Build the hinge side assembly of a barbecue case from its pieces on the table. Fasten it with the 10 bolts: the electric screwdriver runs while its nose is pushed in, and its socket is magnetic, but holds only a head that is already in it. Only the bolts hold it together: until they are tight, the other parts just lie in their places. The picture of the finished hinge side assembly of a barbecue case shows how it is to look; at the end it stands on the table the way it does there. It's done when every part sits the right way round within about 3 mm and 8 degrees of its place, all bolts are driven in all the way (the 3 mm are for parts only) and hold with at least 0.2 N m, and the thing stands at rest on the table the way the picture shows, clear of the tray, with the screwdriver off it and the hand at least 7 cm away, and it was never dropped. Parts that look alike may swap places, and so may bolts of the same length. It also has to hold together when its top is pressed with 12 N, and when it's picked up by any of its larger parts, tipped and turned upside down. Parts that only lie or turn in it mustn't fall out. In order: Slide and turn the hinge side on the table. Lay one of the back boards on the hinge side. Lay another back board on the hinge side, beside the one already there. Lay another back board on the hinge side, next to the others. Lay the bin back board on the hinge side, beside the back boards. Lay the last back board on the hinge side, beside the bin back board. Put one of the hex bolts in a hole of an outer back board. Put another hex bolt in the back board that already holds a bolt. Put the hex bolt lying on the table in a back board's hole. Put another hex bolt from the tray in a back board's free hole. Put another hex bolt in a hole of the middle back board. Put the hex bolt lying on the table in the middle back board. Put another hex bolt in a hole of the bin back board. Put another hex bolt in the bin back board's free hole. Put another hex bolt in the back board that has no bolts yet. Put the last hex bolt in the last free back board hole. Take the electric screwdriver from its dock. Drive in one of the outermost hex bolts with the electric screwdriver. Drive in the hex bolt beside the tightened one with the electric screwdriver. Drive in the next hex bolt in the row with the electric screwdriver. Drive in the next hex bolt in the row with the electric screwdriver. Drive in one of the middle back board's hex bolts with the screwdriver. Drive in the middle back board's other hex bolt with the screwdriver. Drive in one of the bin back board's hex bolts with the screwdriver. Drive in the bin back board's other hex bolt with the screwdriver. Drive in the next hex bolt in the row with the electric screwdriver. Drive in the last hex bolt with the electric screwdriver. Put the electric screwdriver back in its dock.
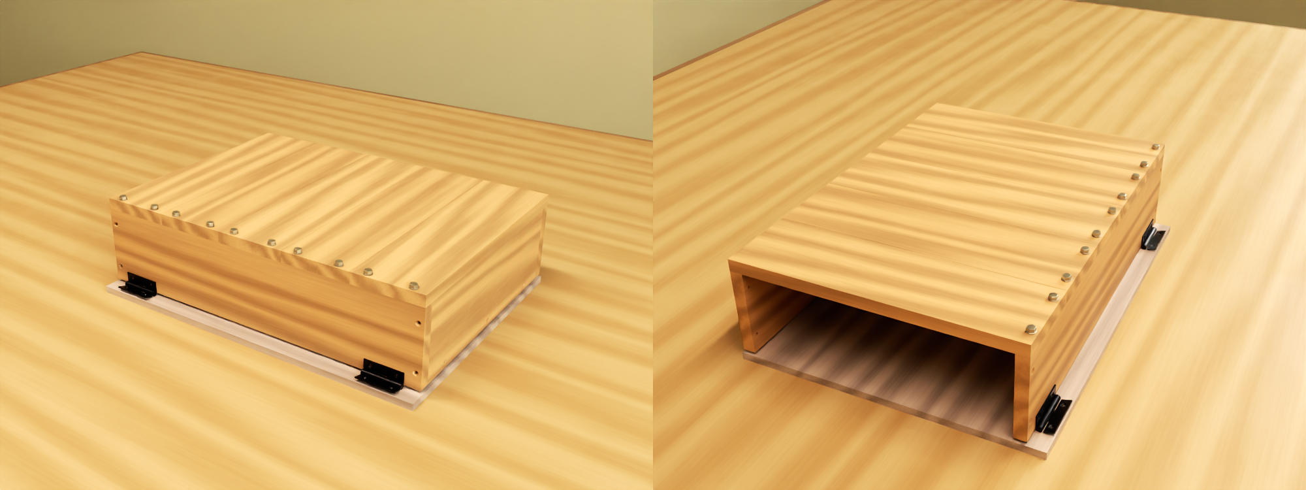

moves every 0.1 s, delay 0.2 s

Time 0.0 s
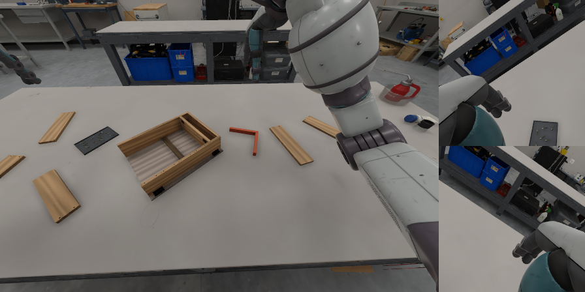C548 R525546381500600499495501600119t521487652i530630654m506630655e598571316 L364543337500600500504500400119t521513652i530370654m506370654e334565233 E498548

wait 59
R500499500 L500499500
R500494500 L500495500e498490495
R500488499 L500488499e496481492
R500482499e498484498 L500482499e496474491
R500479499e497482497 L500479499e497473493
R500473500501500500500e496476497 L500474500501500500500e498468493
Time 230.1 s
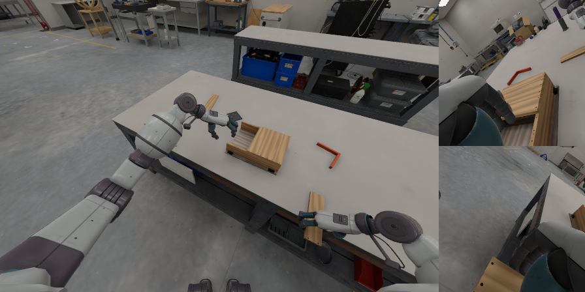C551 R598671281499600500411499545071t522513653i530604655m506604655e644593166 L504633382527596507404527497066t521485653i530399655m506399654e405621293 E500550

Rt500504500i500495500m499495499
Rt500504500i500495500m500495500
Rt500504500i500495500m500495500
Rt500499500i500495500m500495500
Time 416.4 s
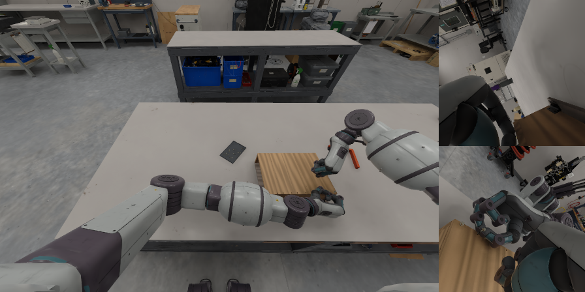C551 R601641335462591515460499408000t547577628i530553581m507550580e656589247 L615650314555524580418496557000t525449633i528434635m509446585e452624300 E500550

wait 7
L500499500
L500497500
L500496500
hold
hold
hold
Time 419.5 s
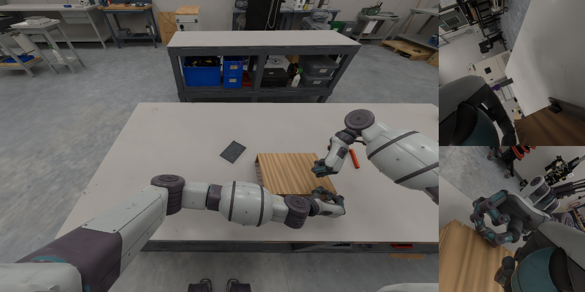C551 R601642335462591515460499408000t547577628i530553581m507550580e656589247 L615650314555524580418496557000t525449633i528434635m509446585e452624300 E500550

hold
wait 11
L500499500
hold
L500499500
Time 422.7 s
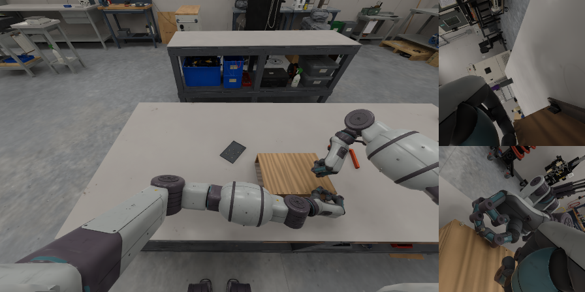C551 R601641335462591515460499408000t547577628i530553581m507550580e656589247 L615650314555524580418496557000t525449633i528434635m509446585e452624300 E500550

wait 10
L500501500
L500502500
hold
hold
hold
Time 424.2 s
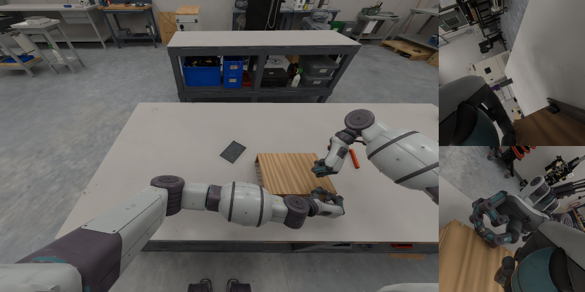C551 R601641335462591515460499408000t547577628i530553581m507550580e656589247 L615650314555524580418496557000t525449633i528434634m509446585e452624299 E500550

hold
hold
hold
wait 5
L500500499
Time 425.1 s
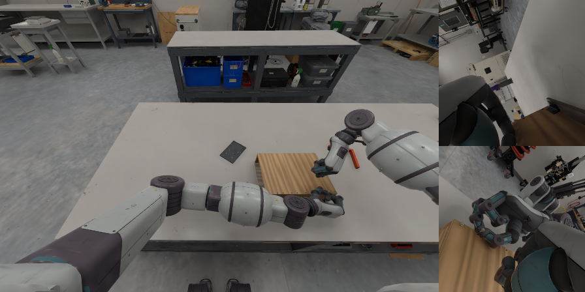C551 R601641335462591515460499408000t547577628i530553581m507550580e656589247 L615650314555524580418496557000t525449633i528434634m509446585e452624299 E500550

L500499499
L500498500
hold
hold
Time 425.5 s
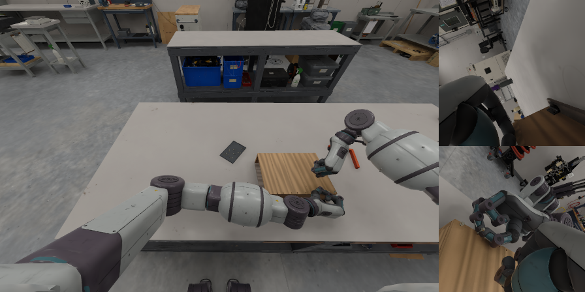C551 R601642335462591515460499408000t547577628i530553581m507550580e656589247 L615650314555524580418496557000t525449633i528434634m509446585e452624299 E500550

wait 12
L500501500
hold
hold
hold
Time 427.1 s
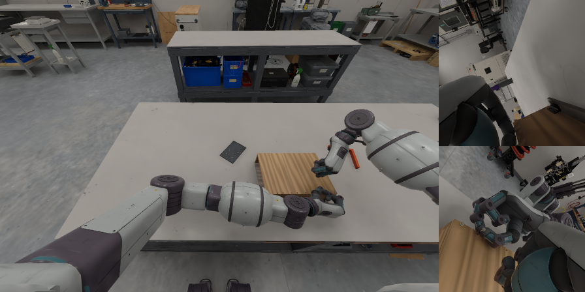C551 R601641335462591515460499408000t547577628i530553581m507550580e656589247 L615650314555524580418496557000t525449633i528434634m509446585e452624299 E500550

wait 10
L500501500
hold
hold
hold
hold
hold
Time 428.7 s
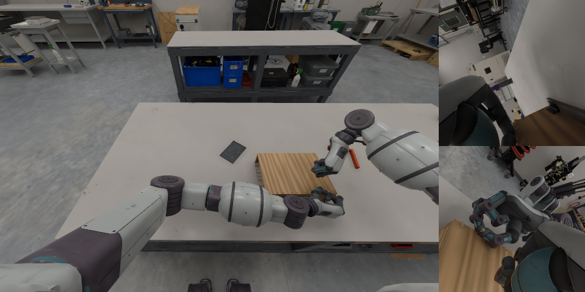C551 R601641335462591515460499408000t547577628i530553581m507550580e656589247 L615650314555524580418496557000t525449633i528434634m509446585e452624299 E500550

hold
hold
hold
hold
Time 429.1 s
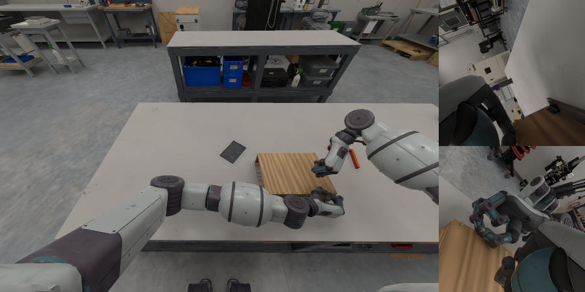C551 R601641335462591515460499408000t547577628i530553581m507550580e656589247 L615650314555524580418496557000t525449633i528434634m509446585e452624299 E500550

hold
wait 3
L500499500
hold
L500499500
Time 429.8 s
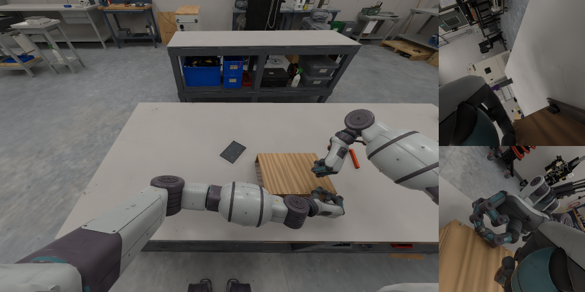C551 R601641335462591515460499408000t547577628i530553581m507550580e656589247 L615650314555524580418496557000t525449633i528434634m509446585e452624299 E500550

L501499500
hold
hold
hold
hold
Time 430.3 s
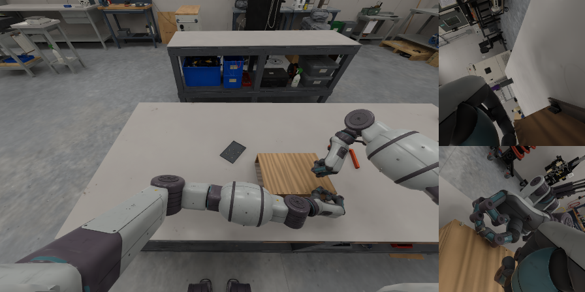C551 R601641335462591515460499408000t547577628i530553581m507550580e656589247 L615650314555524580418496557000t525449633i528434634m509446585e452624300 E500550

hold
hold
hold
hold
hold
hold
hold
hold
L499501500
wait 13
L500501500
hold
L500501500
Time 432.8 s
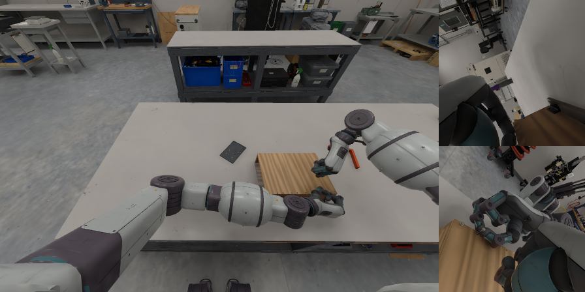C551 R601641335462591515460499408000t547577628i530553581m507550580e656589247 L615650314555524580418496557000t525449633i528434634m509446585e452624299 E500550

hold
hold
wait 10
L500499500
L500498500
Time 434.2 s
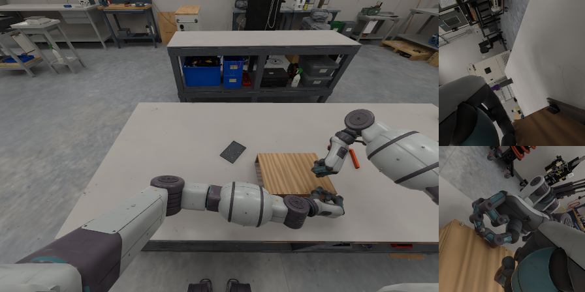C551 R601641335462591515460499408000t547577628i530553581m507550580e656589247 L615650314555524580418496557000t525449633i528434634m509446585e452624299 E500550

hold
hold
hold
hold
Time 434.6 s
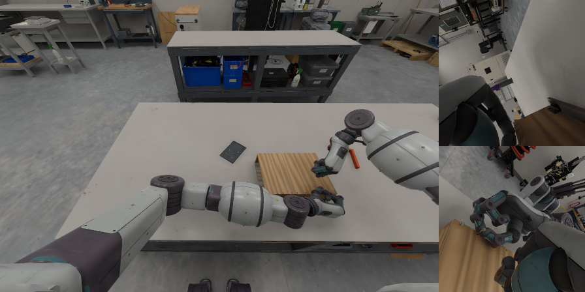C551 R601641335462591515460499408000t547577628i530553581m507550580e656589247 L615650314555524580418496557000t525449633i528434634m509446585e452624300 E500550

hold
hold
hold
hold
hold
hold
hold
hold
hold
hold
L500501500
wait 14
L500499500
L500497500
L500496500
L500497500
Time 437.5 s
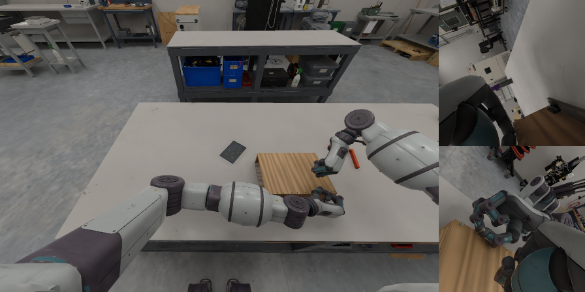C551 R601641335462591515460499408000t547577628i530553581m507550580e656589247 L615650314555524580418496557000t525449633i528434634m509446585e452624300 E500550

L500498500
hold
hold
hold
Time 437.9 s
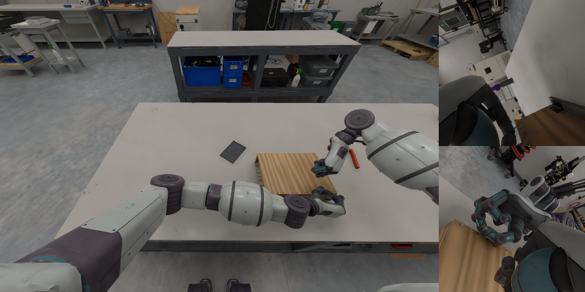C551 R601641335462591515460499408000t547577628i530553581m507550580e656589247 L615649314555524580418496557000t525449633i528434634m509446585e452623300 E500550

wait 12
L499500500
L498499498
L497497496
L496493493
L494487492
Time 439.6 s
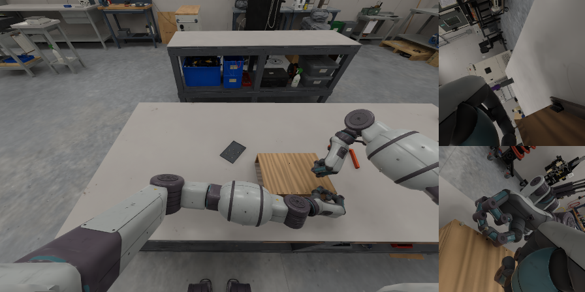C551 R601641335462591515460499408000t547577628i530553581m507550580e656589247 L614648313555524580418496557000t525449633i528434634m509446585e451623300 E500550

L493480492
L489476494500498501500e496487513
L483476496499495503500
L475482500499491506500
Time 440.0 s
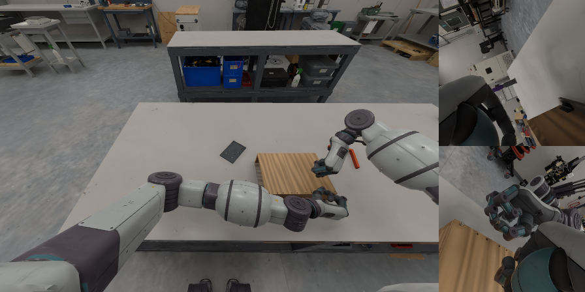C551 R601641335462591515460499408000t547577628i530553581m507550580e656589247 L611641310554525580418496557000t525449633i528434634m509446585e449620303 E500550

L466488504498488508500
L460493509498486509500
L458496513497486510500
L458499515496486511500e487493506
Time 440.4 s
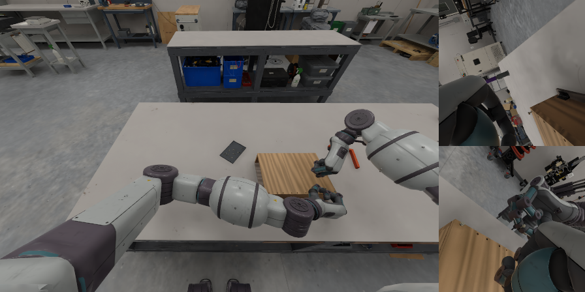C550 R601641335462591515460499408000t547577628i530553581m507550580e656589247 L595635312537532587410488542000t524449633i528434634m509446585e445617307 E500550

L459501517495486511500
L460502519494487511500
L460503522493488511500
L461502523492489510500e485487509
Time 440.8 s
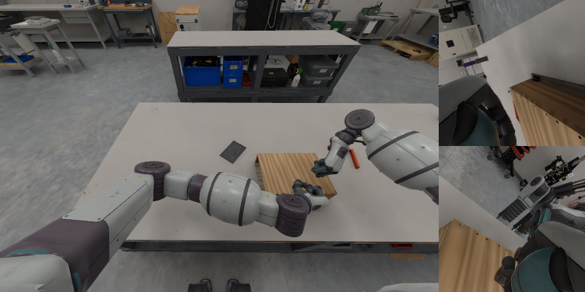C551 R601642335462591515460499408000t547577628i530553581m507550580e656589247 L580636318519541589407478530000t524449633i528434634m509446585e438614309 E500550

L461504524491490510500
L462504525490491509500
L462506526490492509500
L462506527489493508500
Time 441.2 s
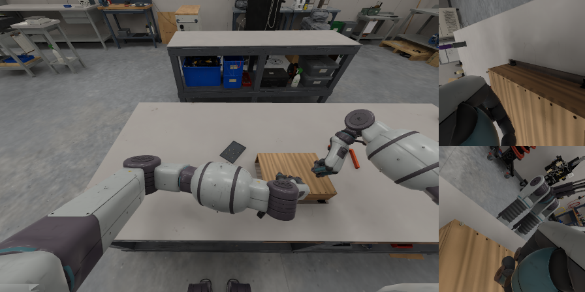C551 R601641335462591515460499408000t547577628i530553581m507550580e656589247 L563638327501553585407468521000t524449633i528434634m509446585e430609312 E500550

L462507529489494507500
L463508530488495506500
L464509530488496505500e473482504
L465509531488497504500
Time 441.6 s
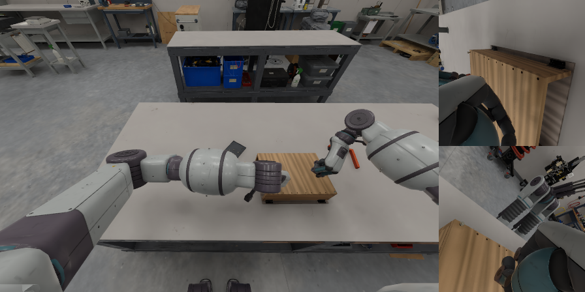C551 R601641335462591515460499408000t547577628i530553581m507550580e656589247 L547641338489565575409462519000t524449633i528434634m509446585e420603314 E500550

L466510532488497503500
L467511532487498502500
L468510534487499500500
L468511535488500499500
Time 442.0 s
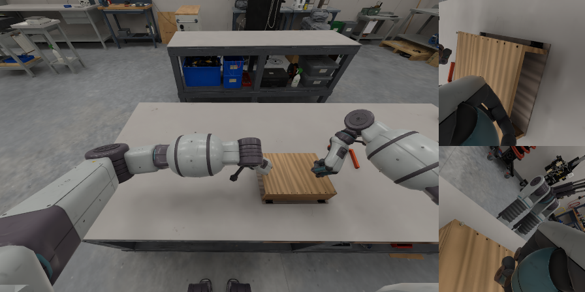C551 R601642335462591515460499408000t547577628i530553581m507550580e656589247 L533646350483576563410462522000t525449633i528434634m509446585e409597314 E500550

L468512535488501498500
L468512536489501497500
L468512536489501496500
L469514535490502496500
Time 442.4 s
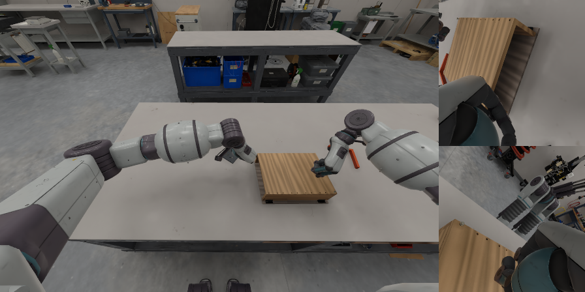C551 R601642335462591515460499408000t547577628i530553581m507550580e656589247 L520651364486586550410468529000t524449633i528434634m509446585e399593313 E500550

L471514536490503495500
L471515536491502494500
L471515537492502492500
L472517536493503492500
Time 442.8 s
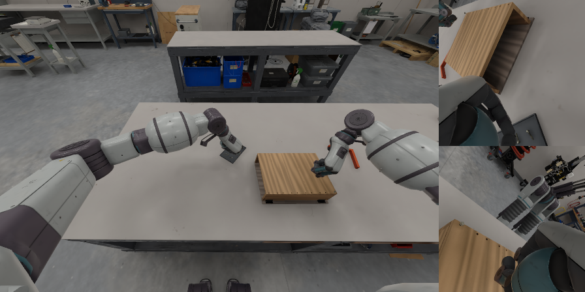C551 R601642335462591515460499408000t547577628i530553581m507550580e656589247 L508657378494593537409479535000t524449633i528434634m509446585e395591311 E500550

L474518537493503492500
L477518537494503492500
L479518537494502492500e519506506
L483518532492501495500
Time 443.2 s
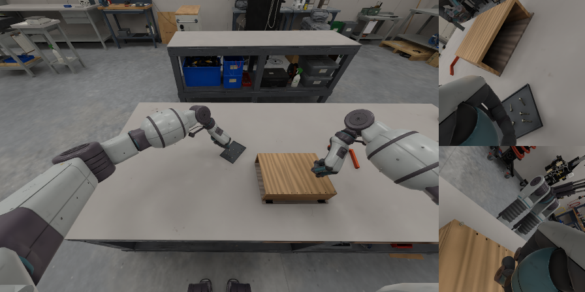C551 R601642335462591515460499408000t547577628i530553581m507550580e656589247 L498664392506596527409495541000t524449633i528434634m509446585e398595311 E500550

L488516524490501499500
L495513514488501503500
L499511508486500506500
L502509503487500507500
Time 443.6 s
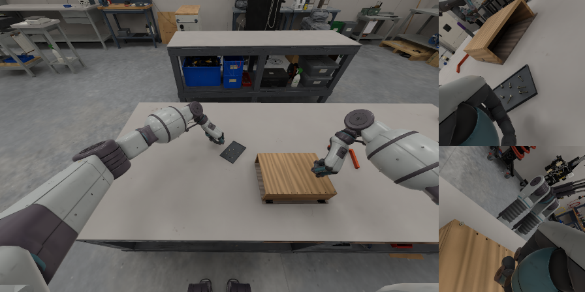C551 R601642335462591515460499408000t547577628i530553581m507550580e656589247 L493671402511598513410504542000t524449633i528434634m509446585e410595316 E500550

L502506501490500506500
L501503500494500504500
hold
L499500500500500502500
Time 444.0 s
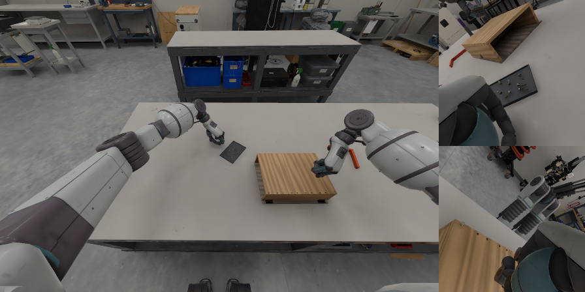C551 R601642335462591515460499408000t547577628i530553581m507550580e655589247 L493674402505600498409505542000t524449633i528434634m509446585e423592321 E500550

hold
hold
hold
L501501500
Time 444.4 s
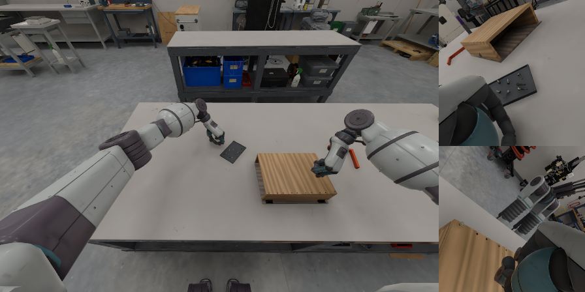C551 R601642335462591515460499408000t547577628i530553581m507550580e656589247 L493674402503600498409504542000t524449633i528434634m509446585e423592322 E500550

L500502500
L500504500
L500504500
L501504500
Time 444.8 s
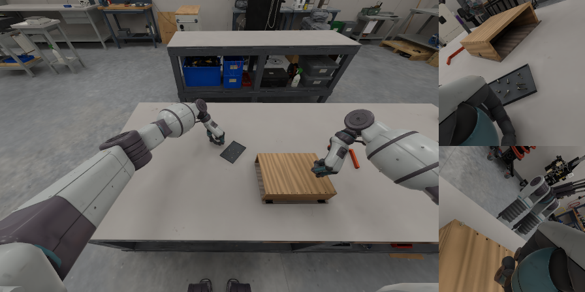C551 R601642335462591515460499408000t547577628i530553581m507550580e656589247 L493674402503600498409503542000t524449633i528434634m509446585e424592322 E500550

L500504500
L500505500
L500500500
hold
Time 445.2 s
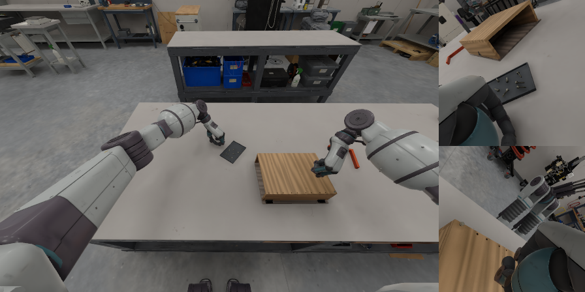C550 R601642335462591515460499408000t547577628i530553581m507550580e656589248 L493675402503600499409504542000t524449633i528434634m509446585e425593322 E500550

hold
hold
hold
hold
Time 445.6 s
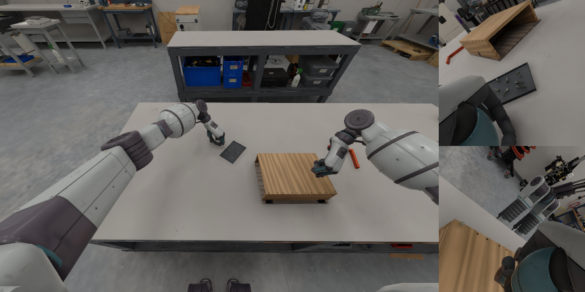C551 R601642335462591515460499408000t547577628i530553581m507550580e656589247 L493675402503600498409503542000t524449633i528434634m509446585e424593321 E500550

hold
hold
hold
Lt500501500i500499500
hold
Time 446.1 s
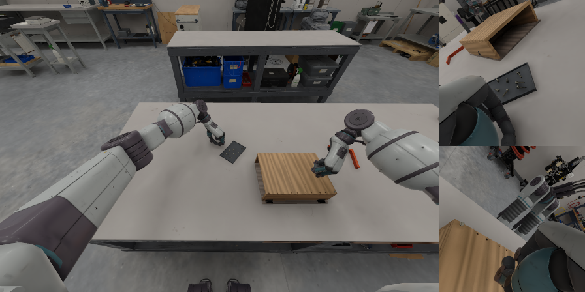C551 R601642335462591515460499408000t547577628i530553581m507550580e656589247 L493675402503600498409503542000t524449633i528434634m509446585e425593322 E500550

Lt500502500i500498500
Lt500502500i500498500
Lt500507500i499495500
Lt500508501i499495501m500500504
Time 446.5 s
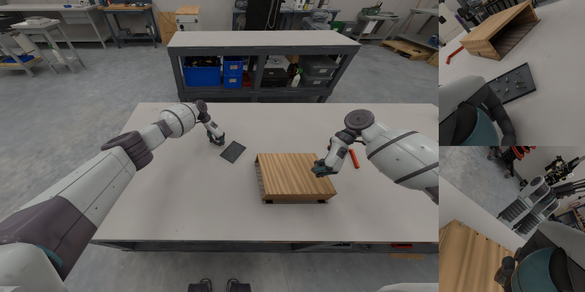C551 R601642335462591515460499408000t547577628i530553581m507550580e656589247 L493675402503600498409503542000t524450633i528432634m509446585e425593321 E500550

Lt500508501m500500506
Lt500506501i500498501m500500506
Lm500500503
Li500498500m500500502
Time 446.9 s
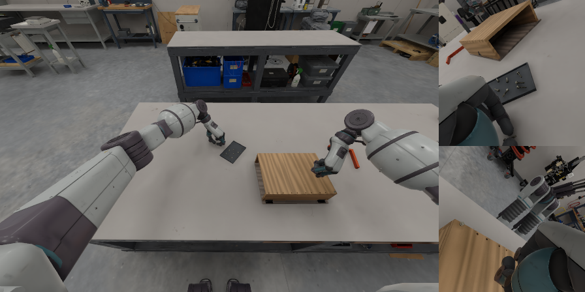C551 R601642335462591515460499408000t547577628i530553581m507550580e656589248 L493675402503600498409503542001t524458633i527428635m509446590e425593322 E500550

hold
Li499498501
Lt500500501i500500501
Lt500498500i500501500
Lt500497499m500500497
Lt500497499i500502499m500500496
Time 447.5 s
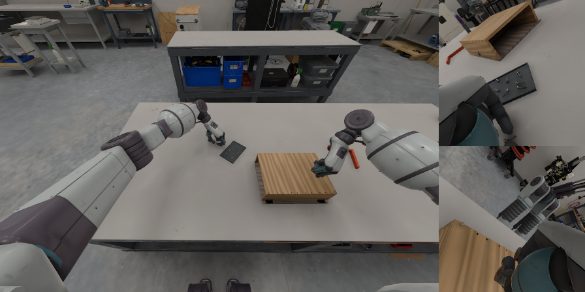C550 R601642335462591515460499408000t547577628i530553581m507550580e656589248 L493675402503600498409503542003t524459633i527426635m509446592e424592322 E500550

hold
Lm500500496
Lt500499500
hold
Lt500499500
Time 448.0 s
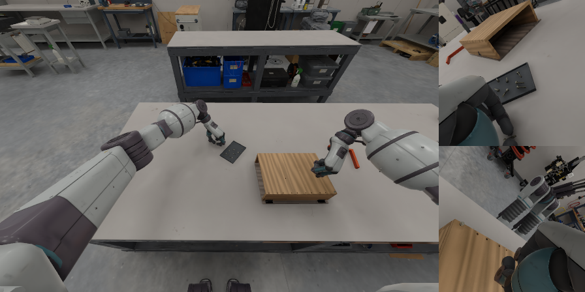C551 R601642335462591515460499408000t547577628i530553581m507550580e656589247 L493675402503600498409503542000t524457633i527428634m509446586e425593322 E500550

hold
Lm500500501
Li500499500
Lm500500502
Li500499501m500500502
Lm500500502
Lt500501501m500500502
Li500499501m500500504
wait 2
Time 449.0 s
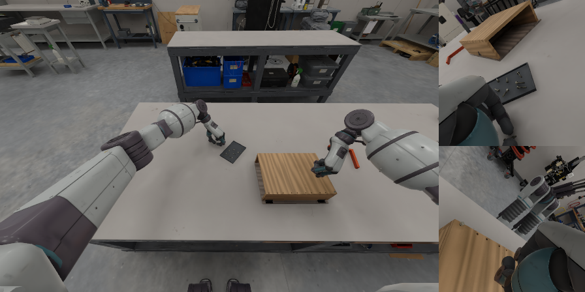C551 R601642335462591515460499408000t547577628i530553581m507550580e656589247 L493675402503600498409503542000t524457633i527427635m509446590e425593322 E500550

Li499498500
hold
Lt500501500i499498501
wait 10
Li500500501
hold
hold
hold
L499501500
hold
L499500500
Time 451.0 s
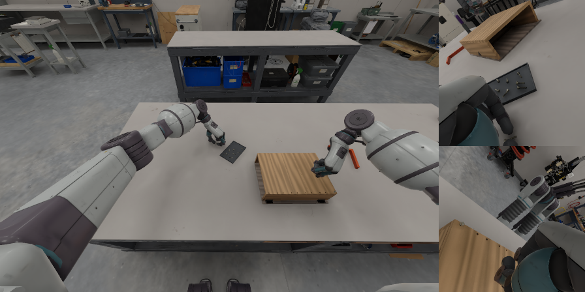C550 R601642335462591515460499408000t547577628i530553581m507550580e656589248 L493675402503600498409504542001t524458633i527426636m509446593e424592322 E500550

L500498500i499500500
L500494500t500499500
L502488500499499502500i500501499
L504486499497497504500t500498500i500502499
L508486498496494508500t500498499i501503499m500500499
